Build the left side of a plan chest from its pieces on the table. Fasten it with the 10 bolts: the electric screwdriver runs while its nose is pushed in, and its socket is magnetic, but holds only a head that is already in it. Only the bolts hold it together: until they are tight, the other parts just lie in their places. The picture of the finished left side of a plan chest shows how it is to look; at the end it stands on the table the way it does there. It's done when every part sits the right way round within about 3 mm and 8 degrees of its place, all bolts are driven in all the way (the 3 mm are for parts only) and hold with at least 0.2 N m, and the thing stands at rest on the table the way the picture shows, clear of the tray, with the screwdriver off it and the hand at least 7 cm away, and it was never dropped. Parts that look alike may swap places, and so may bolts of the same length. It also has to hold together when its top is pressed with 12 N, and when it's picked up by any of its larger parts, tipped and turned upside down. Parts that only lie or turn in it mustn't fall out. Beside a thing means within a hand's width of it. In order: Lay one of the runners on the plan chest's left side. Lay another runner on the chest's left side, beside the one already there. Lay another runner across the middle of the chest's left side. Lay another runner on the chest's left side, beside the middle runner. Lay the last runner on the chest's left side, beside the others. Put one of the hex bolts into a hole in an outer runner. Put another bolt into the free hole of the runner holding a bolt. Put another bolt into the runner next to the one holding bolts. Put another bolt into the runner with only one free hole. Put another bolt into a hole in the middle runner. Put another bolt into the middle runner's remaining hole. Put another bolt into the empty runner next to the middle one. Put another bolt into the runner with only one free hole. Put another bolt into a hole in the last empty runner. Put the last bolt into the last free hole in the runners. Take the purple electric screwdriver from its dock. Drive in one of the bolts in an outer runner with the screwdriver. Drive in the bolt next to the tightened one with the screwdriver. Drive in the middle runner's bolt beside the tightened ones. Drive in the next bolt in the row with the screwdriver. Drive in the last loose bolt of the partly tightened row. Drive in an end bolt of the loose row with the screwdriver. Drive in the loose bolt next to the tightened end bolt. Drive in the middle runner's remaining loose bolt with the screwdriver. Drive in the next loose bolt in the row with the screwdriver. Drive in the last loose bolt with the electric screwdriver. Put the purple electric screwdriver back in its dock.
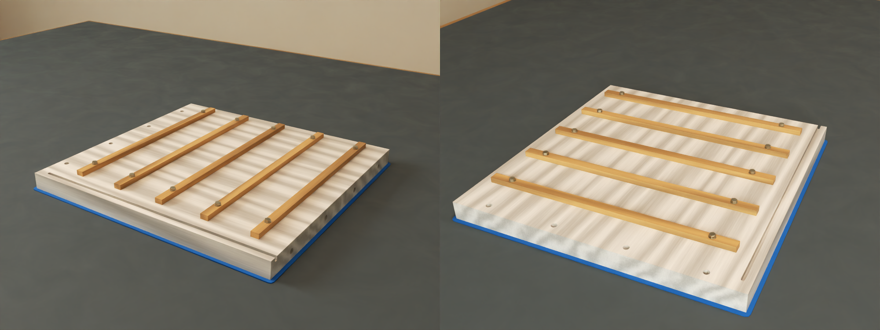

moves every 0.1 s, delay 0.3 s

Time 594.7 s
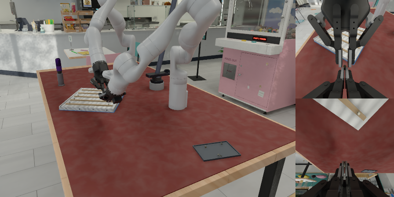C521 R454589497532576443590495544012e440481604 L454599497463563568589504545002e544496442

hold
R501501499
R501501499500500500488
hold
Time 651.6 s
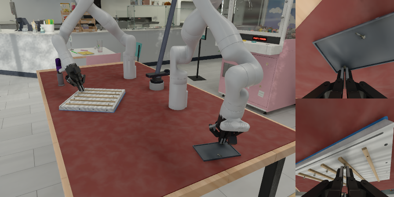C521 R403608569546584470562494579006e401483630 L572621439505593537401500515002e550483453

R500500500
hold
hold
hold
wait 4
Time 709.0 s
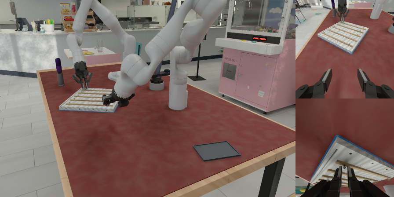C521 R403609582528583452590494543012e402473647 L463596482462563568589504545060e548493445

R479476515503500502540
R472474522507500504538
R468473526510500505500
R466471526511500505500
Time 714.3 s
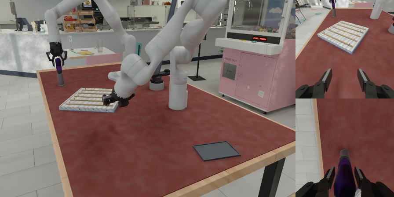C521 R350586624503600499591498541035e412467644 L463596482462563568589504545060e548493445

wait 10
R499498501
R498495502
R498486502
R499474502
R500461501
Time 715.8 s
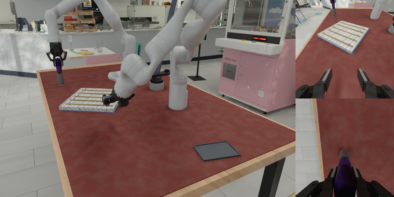C521 R350586624503600499591498541035e412467644 L463596482462563568589504545060e548493445

R501454500
R502450499500499500500
R505451496500495500500
R514462488501490500500
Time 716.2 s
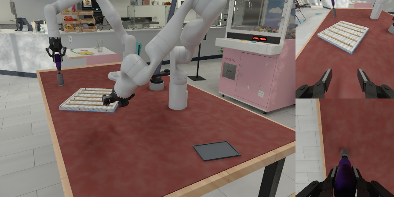C521 R349576625503600499591498541035e415464646 L463596482462563568589504545060e548493445

R527478477501485500500
R537495470500481500500
R538504470500479500500
R536509472500480500500
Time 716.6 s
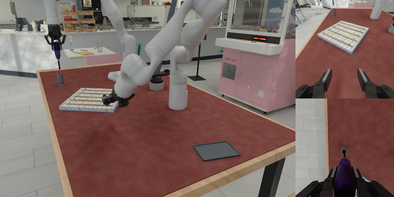C521 R352556623502600499588498548035e422459649 L463596482462563568589504545060e548493445

R537513472500480499500
R537514471500480499500
R538515470500480500500
R538515469500480500500
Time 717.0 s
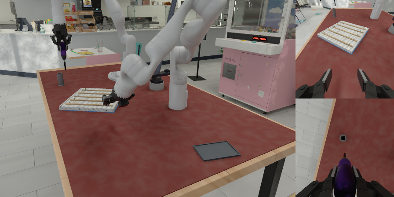C521 R368557612503600501570498571035e431456649 L463596482462563568589504545060e548493445

R538514469499480500500
R539514471499480500500
R540515473500480500500
R536514476500484500500
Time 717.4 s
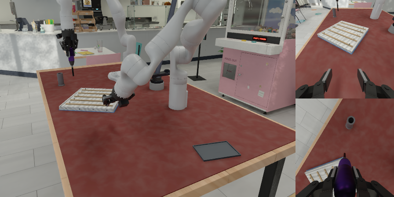C521 R387565599503600502543497590035e436455646 L463596482462563568589504545060e548493445

R529513480500490500500
R519510486500495500500
R510507491
R505504496499499499500
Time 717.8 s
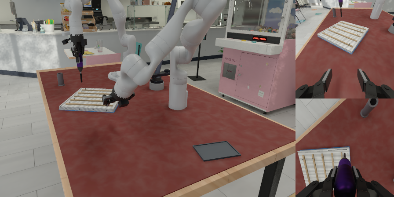C521 R402571589502600502518497598035e440455643 L463596482462563568589504545060e548493445

hold
R500499500500500500500
R499498500
hold
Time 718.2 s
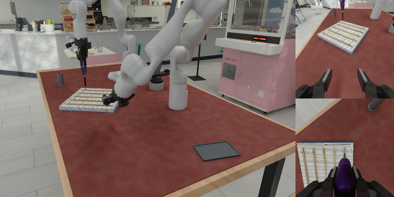C521 R407575585502600502515498599035e440456641 L463596482462563568589504545060e548493445

hold
hold
hold
hold
hold
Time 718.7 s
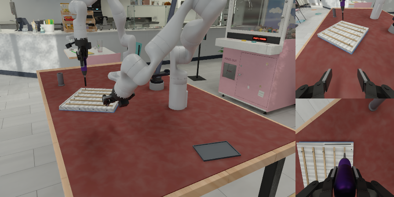C521 R407575585502600502515498599035e440456641 L463596482462563568589504545060e548493445

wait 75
R498501500
R497503500
R497505501499500500500
R499504501
R500503501
R500501500
hold
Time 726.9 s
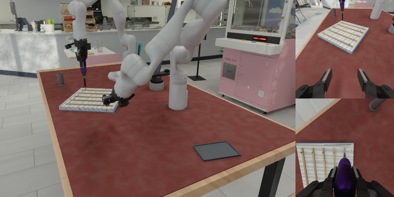C521 R405576586502600501515498599035e439456641 L463596482462563568589504545060e548493445

R500500500
hold
hold
hold
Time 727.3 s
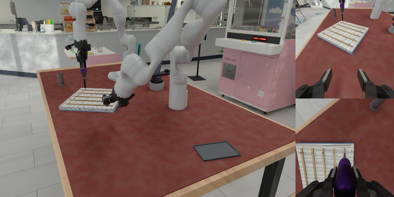C521 R405577586502600501515498599035e439457641 L463596482462563568589504545060e548493445

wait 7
R499499500499500499500
hold
hold
hold
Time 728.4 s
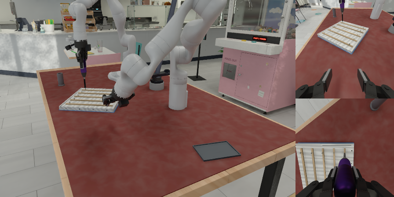C521 R406577586502600501515499599035e438457641 L463596482462563568589504545060e548493445

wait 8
R500499501
hold
hold
hold
hold
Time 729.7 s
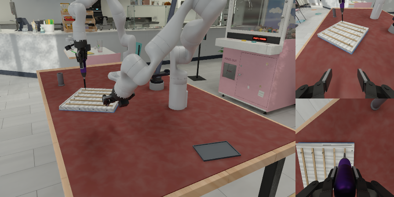C521 R405577586503600500515499599035e438457641 L463596482462563568589504545060e548493445

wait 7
R500500501
R500502501
R500505500
R500506500
R500506500
R500507500
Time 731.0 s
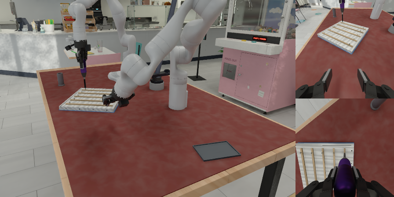C521 R405578586503600500515499599035e438457641 L463596482462563568589504545060e548493445

R500506501
R500506501
hold
R501507504
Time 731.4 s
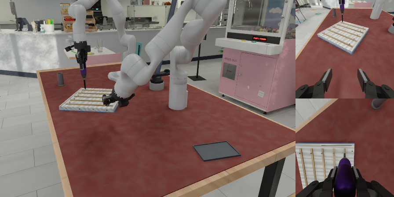C521 R405579586503600500515500599035e437457640 L463596482462563568589504545060e548493445

hold
R501507503
R501507503
hold
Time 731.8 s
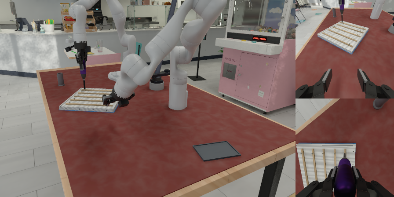C521 R405580585502600498515501599035e437457641 L463596482462563568589504545060e548493445

R501507503
R501508504
hold
hold
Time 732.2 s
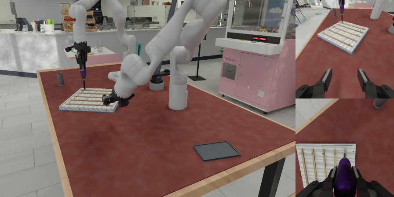C521 R405580585502600498515501599035e437457640 L463596482462563568589504545060e548493445

R501508503
hold
hold
hold
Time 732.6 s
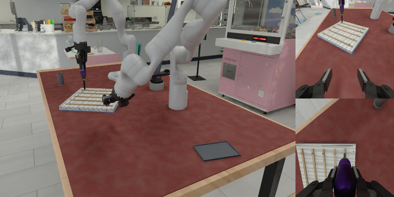C521 R405580585503600498515501599035e437457641 L463596482462563568589504545060e548493445

R501509504
hold
R501508504
hold
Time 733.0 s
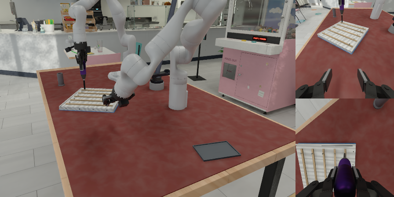C521 R405580585503600498515501599035e437457640 L463596482462563568589504545060e548493445

hold
hold
hold
hold
R501509504
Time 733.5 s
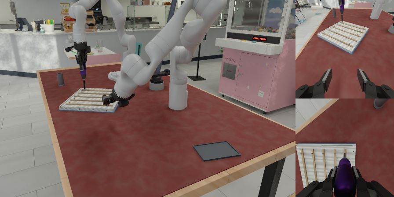C521 R405580585503600498515501599035e437457641 L463596482462563568589504545060e548493445

hold
hold
hold
R501508503
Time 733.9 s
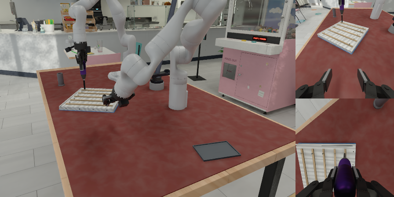C521 R405580585503600498515501599035e437457641 L463596482462563568589504545060e548493445

hold
hold
R501509504
hold
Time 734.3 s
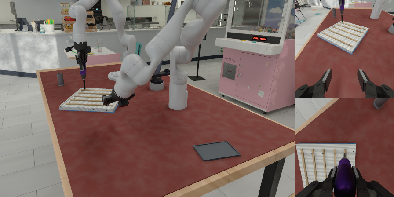C521 R405580585503600498515501599035e437457640 L463596482462563568589504545060e548493445

R501508504
hold
hold
hold
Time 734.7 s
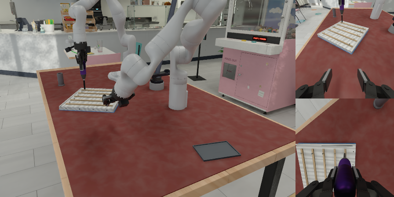C521 R405580585503600498515501599035e437457640 L463596482462563568589504545060e548493445

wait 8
Re501504491
hold
hold
hold
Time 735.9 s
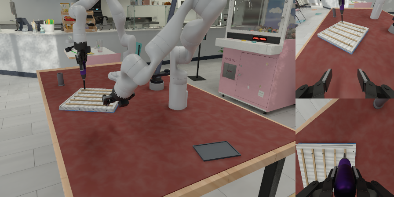C521 R405580585503600498515501599035e437457641 L463596482462563568589504545060e548493445

R501507504
R501506504
R501505503
R501504503
R501503503504500499500
R501502504
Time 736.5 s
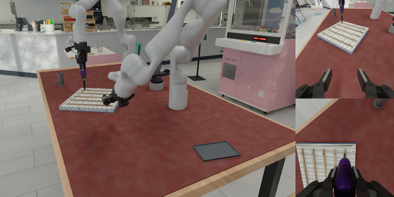C521 R405580585503600498515502599035e438457640 L463596482462563568589504545060e548493445

R501502504
R501502505
R501501504
R501500504
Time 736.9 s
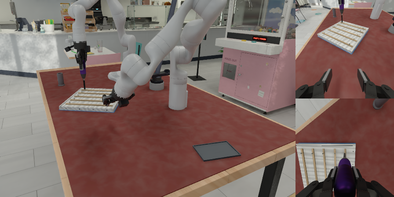C521 R405579585503600499515501599035e438457640 L463596482462563568589504545060e548493445

R501499503504500500500
R501499502503500500500
hold
R500499500
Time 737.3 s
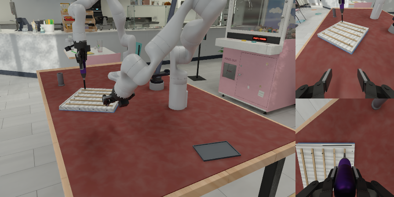C521 R405579586503600501515499599035e438457640 L463596482462563568589504545060e548493445

hold
hold
hold
hold
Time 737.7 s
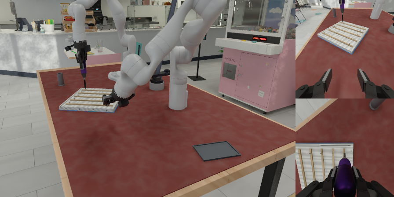C521 R405578586503600503515497599035e438457639 L463596482462563568589504545060e548493445

hold
hold
hold
hold
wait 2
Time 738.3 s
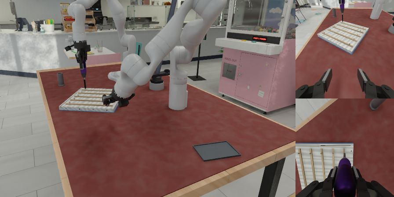C521 R405578586503600502515497599035e438457639 L463596482462563568589504545060e548493445

hold
hold
hold
hold
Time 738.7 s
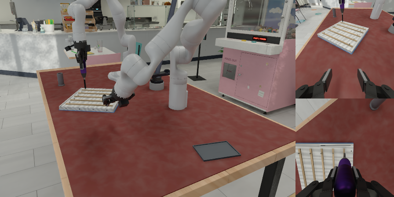C521 R405578586503600502515497599035e438457639 L463596482462563568589504545060e548493445

hold
hold
hold
hold
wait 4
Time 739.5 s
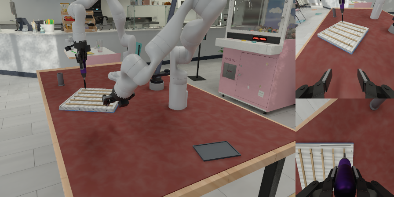C521 R405578586503600502515497599035e438457639 L463596482462563568589504545060e548493445

hold
hold
hold
hold
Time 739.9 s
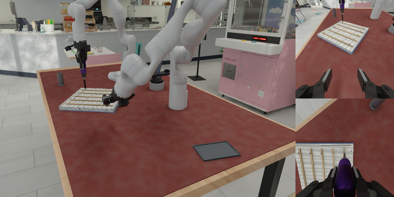C521 R405578586503600502515497599035e438457639 L463596482462563568589504545060e548493445

hold
hold
hold
hold
hold
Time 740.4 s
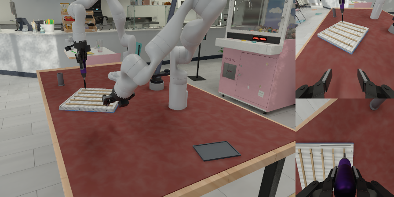C521 R405578586503600502515497599035e438457639 L463596482462563568589504545060e548493445

hold
hold
hold
hold
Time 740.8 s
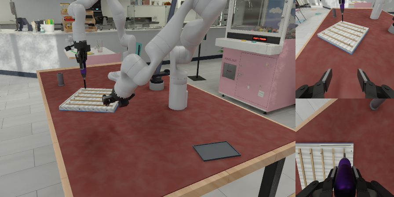C521 R405578586503600502515497599035e438457639 L463596482462563568589504545060e548493445

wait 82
R500496500
R501490500
R503487499
R506492498
R506498498
R504499499
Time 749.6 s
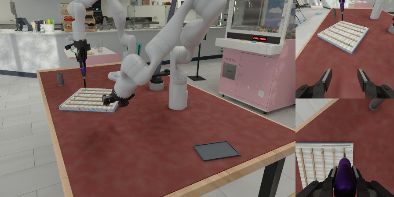C521 R406575586503600502515497599035e439456640 L463596482462563568589504545060e548493445

R501499499500500501500
hold
R500499500
hold
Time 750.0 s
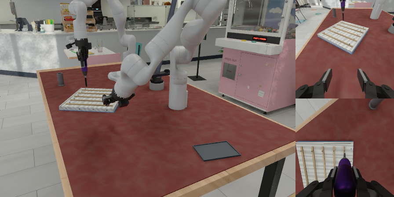C521 R407575585503600502515497599035e440456640 L463596482462563568589504545060e548493445

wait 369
R499500500
R497501500
R495502500
R495503500
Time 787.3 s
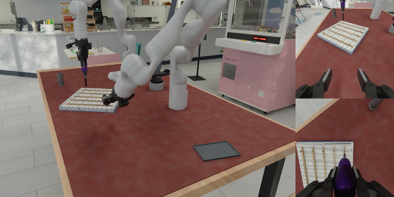C521 R407575585502600503515497599035e441456640 L463596482462563568589504545060e548493445

R497504500
R499503500
hold
hold
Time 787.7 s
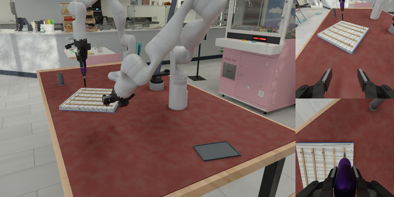C521 R405577585502600502515497599035e439457639 L463596482462563568589504545060e548493445

hold
hold
R500499500
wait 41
R500501500
R500504500
R500506500
R500505500
